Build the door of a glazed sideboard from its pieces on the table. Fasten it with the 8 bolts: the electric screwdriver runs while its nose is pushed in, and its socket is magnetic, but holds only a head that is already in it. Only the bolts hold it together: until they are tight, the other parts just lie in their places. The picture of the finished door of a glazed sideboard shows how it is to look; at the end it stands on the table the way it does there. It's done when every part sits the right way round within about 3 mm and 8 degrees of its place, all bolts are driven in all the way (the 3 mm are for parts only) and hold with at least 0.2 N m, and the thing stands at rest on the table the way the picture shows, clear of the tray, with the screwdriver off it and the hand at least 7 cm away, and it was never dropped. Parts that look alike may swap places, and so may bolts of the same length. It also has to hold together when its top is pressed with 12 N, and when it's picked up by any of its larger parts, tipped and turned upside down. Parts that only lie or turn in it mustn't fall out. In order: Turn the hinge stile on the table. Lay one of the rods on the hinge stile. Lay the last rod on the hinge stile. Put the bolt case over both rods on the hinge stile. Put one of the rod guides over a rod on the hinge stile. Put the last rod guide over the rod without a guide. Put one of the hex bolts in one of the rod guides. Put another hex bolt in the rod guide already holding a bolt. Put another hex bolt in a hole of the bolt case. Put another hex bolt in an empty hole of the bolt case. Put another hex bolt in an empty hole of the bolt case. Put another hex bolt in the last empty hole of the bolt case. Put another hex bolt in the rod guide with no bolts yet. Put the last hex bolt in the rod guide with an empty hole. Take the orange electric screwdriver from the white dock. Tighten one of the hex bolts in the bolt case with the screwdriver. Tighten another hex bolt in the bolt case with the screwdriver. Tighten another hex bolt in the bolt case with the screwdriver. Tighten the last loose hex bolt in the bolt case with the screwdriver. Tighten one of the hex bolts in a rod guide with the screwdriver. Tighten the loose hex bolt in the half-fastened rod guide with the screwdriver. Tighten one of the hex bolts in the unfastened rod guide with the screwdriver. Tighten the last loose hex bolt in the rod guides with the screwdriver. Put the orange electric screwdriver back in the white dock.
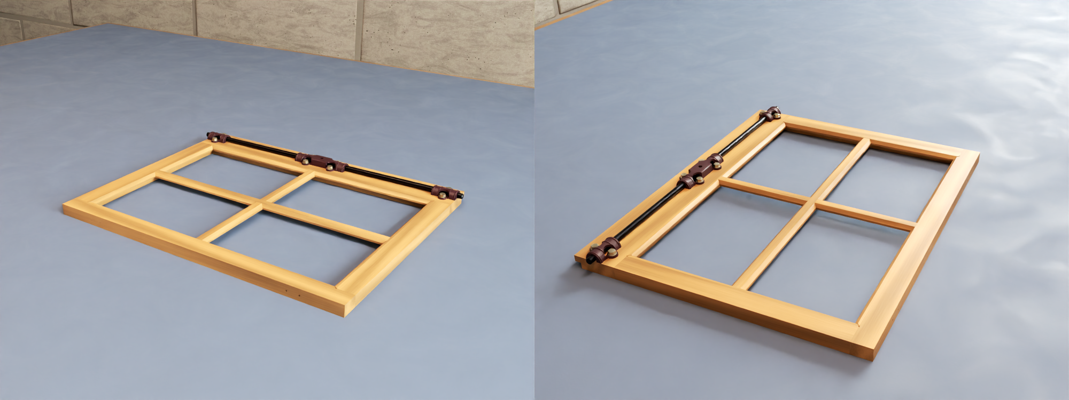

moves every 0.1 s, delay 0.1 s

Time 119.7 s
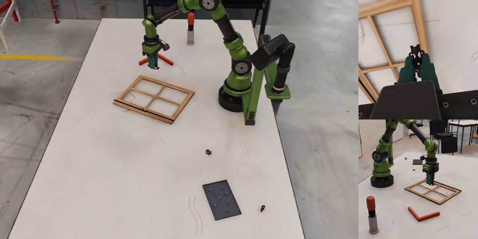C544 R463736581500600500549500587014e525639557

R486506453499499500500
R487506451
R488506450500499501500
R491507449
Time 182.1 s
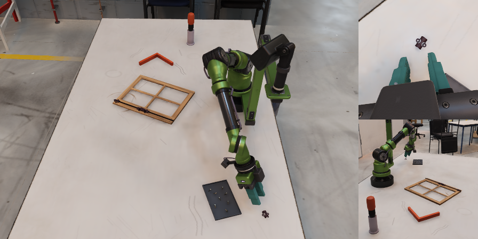C544 R564749409535589469458486410033e528668496

R503500497495470518500e500514491
R503500498494469518500e501511492
R502501497493468517500e502509494
R502501497493468515500
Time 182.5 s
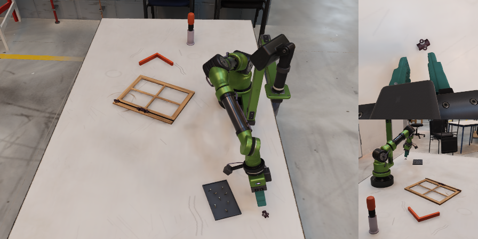C544 R565749408522594475509472404033e529673492

R502500498493469514500e500505497
R503500498491468514500
R503502498490468513500
R502501498489469513500e496499503
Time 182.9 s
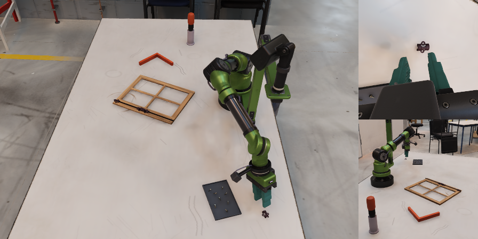C544 R566750407514595472558469424033e529674492

R502500498488469513500
R502500498487469513500
R503500498486470513500
R502501498485471513500
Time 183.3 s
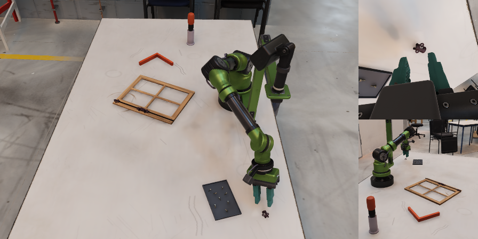C544 R567750406511591460590474465033e526672494

R503501498484473513500
R503501499484475513500
R502501499486479511500e495495506
R501501499488485509500
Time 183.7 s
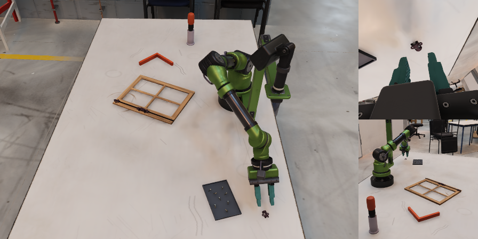C544 R568750405513582445599490509033e524670497

R501502500491490506500
R501502500495494503500
R500501500498498501500
hold
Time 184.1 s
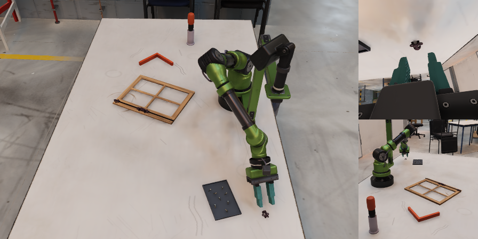C544 R568751405515577437597499523033e524668498

R500500500
R500500500500500500500
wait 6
R500501499500500500489
R500506497
R500511494
